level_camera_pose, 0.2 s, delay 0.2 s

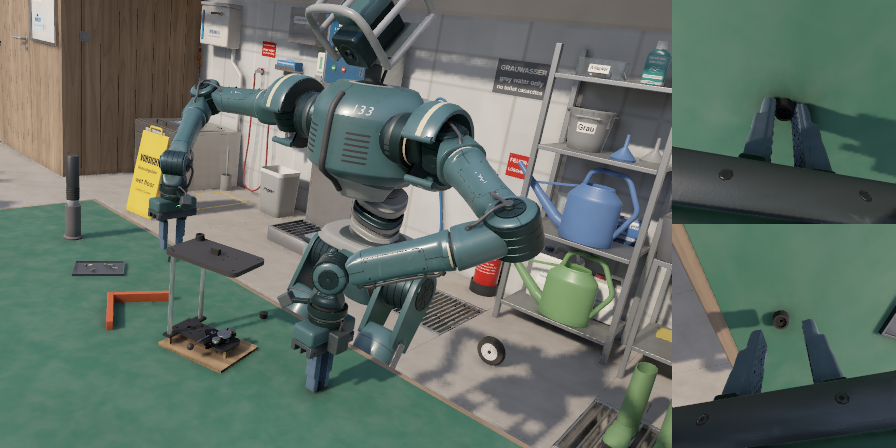R -356 535 1375, 0 100 0, -67 0 -74, 34. L 42 571 882, 0 100 -1, 68 0 73, 17. Base. Camera 1348, 4 30 95, 99 -13 0
R411634594500600500433500426034 L510643471500600499568500573017 B500500500

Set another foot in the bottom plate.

R411635594500600500433500426034 L510643471500600499568500573014
